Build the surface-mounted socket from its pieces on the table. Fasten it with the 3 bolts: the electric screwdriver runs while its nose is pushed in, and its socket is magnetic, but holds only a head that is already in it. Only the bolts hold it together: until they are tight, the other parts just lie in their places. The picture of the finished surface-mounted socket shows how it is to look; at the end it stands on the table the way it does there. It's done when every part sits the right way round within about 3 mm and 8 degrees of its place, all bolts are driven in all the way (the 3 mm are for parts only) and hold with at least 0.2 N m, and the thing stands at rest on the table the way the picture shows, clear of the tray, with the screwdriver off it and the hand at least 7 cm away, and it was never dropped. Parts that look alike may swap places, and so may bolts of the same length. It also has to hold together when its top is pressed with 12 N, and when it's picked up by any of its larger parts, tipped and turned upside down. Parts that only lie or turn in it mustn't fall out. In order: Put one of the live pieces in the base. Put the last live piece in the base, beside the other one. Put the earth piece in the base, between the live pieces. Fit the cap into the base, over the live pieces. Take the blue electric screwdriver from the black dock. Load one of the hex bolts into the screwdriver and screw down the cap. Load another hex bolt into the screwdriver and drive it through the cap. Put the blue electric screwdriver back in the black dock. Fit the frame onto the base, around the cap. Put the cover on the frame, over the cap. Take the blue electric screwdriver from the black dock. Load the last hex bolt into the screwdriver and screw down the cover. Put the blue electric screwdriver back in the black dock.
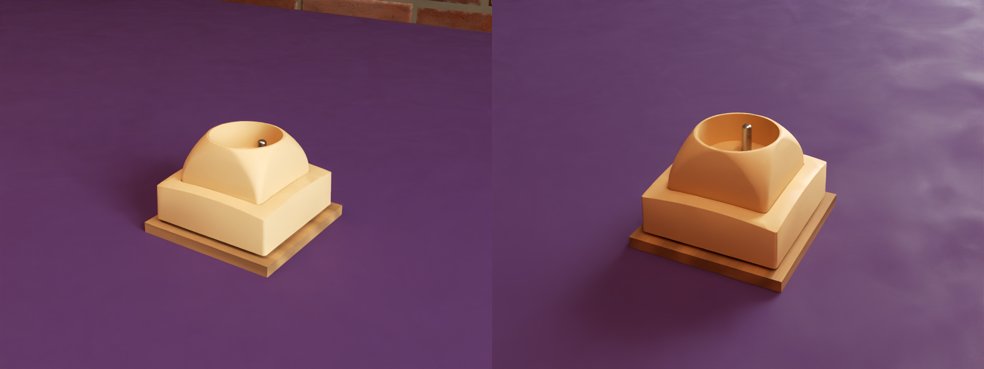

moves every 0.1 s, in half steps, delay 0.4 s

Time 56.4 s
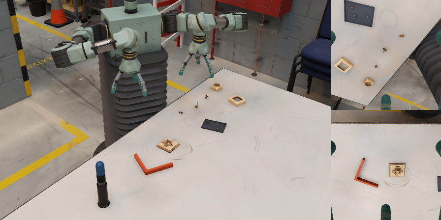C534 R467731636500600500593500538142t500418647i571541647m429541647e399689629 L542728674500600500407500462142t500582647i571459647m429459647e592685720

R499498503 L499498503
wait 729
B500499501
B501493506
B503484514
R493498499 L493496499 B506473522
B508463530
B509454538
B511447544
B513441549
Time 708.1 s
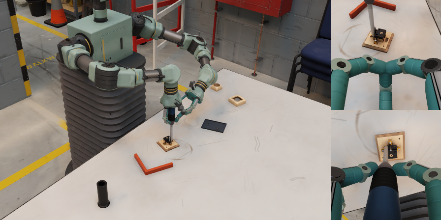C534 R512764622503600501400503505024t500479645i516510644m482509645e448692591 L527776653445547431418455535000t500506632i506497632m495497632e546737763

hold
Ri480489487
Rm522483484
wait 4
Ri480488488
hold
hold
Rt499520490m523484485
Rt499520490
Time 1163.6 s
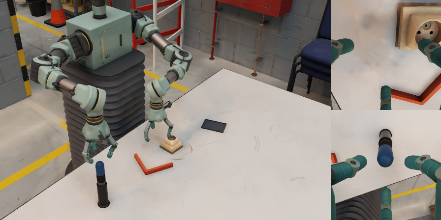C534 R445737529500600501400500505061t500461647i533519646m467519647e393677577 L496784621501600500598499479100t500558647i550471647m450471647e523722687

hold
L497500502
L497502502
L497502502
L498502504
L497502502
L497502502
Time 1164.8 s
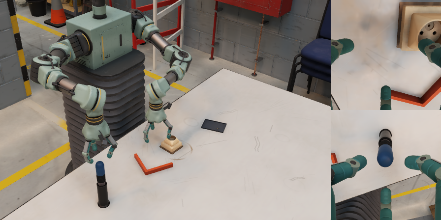C534 R445737529500600501400500505061t500461647i533519646m467519647e393677577 L495785621501600499598499479100t500558647i550471647m450471647e523723687

L500504503
L498504504t500499500
L497504505
L497504502
hold
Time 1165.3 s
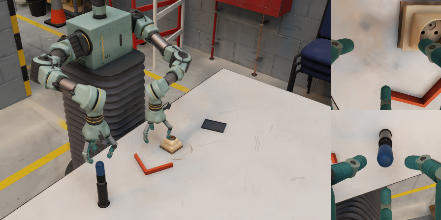C534 R445737529500600501400500505061t500461647i533519646m467519647e393677577 L495786621501600499598499479100t500558647i550471647m450471647e522723687

L498504504
L498504504
Lt500498501
Lt500497501
hold
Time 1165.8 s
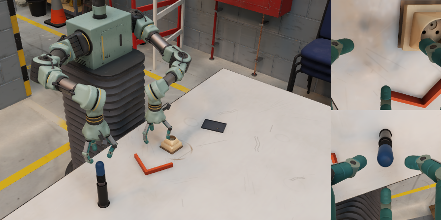C534 R445737529500600500400500505061t500461647i533519646m467519647e393677577 L494786621502600499598498479100t500559646i550471647m450471647e522724686

L501496502500500500500
L501496504501500502500
hold
Lt500501500
L500500503500500503500
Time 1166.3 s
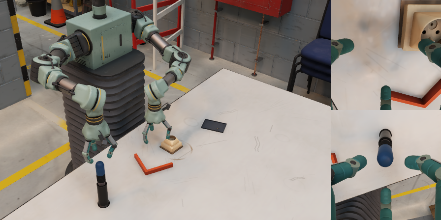C534 R445737529500600501400500505061t500461647i533519646m467519647e393677577 L494786621502600499598498479100t500558647i550471647m450471647e522724686

hold
hold
hold
hold
hold
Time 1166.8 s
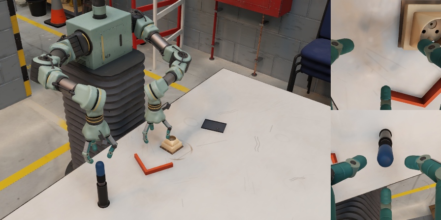C534 R445737529500600500400500505061t500461647i533519646m467519647e393677577 L494786621502600499598498479099t500557647i550471647m450471647e522723686

L502498503500500503500
L502496503501500504500
L505488503
L507478502501500504500
L513468500
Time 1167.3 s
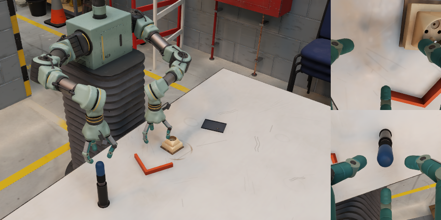C534 R445737529500600501400500505061t500461647i533519646m467519647e393677577 L494786621502600499598498480100t500558647i550471647m450471647e522723686

L523466500
L536468497500500503500
L553476494
L565484492
L568490493
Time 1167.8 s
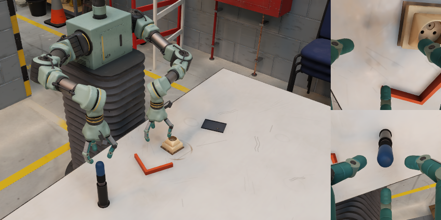C534 R445737529500600501400500505061t500461647i533519646m467519647e393677577 L496782621500600500598500480100t500558647i550471647m450471647e523722687

L559492494
L543492494
L529494498
hold
hold
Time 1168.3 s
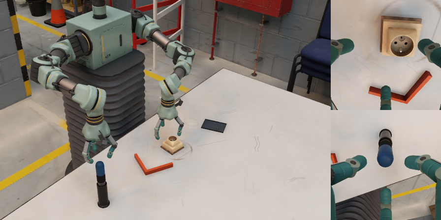C534 R445737529500600500400500505061t500461647i533519646m467519647e393677577 L509779619498600500598502480100t500558647i550471647m450471647e526717688

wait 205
Rt500499500i502501500m499501500
R499492506t500498500m498501500
R499488506t500499500
Rt500497500i503502500m497502500
R499496506499500498500
R501510504i502501500m498501500
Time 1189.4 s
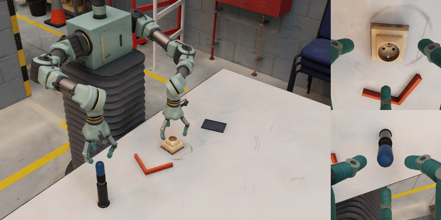C534 R445737529500600501400500505062t500461647i533519646m467519647e393677577 L514778618498600500598501480100t500558647i550471647m450471647e527716688

R500526503
R500530503
R498526504
R499514506
hold
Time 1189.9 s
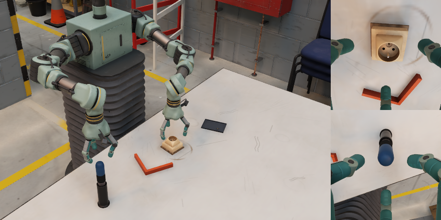C534 R445737529500600500400500505069t500458647i537521646m464521646e392677577 L514778618498600500598501480100t500558647i550471647m450471647e527716688

hold
hold
hold
hold
hold
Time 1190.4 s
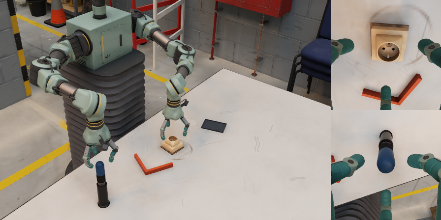C534 R446742529500600500400500505069t500458647i537521646m463521646e392680576 L514778618498600500598501480100t500558647i550471647m450471647e527716688

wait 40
R498500504
R498506504498500501500
R500518503t500501500m501500500
R500532503
R500546503t500503500i496498500m504498500
R498556501t500514497i483490496m517490496
R498562501497500500500t500522493i473484490m527484490
R501564502t500532487i463479480m536478480
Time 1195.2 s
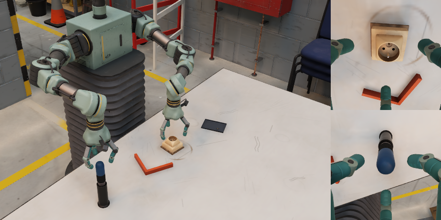C534 R445744529500600500400500505069t500458647i537521646m463521646e392681576 L514778618498600500598501480100t500558647i550471647m450471647e527716688

R501562504t500522492i476486488m524486488
R498564504t500491505i512508507m487507507
R495574504t500495504i504503506m496502506
R496576501t500502501i495498502m503497502
R503532498t500497501i504503502m495503502
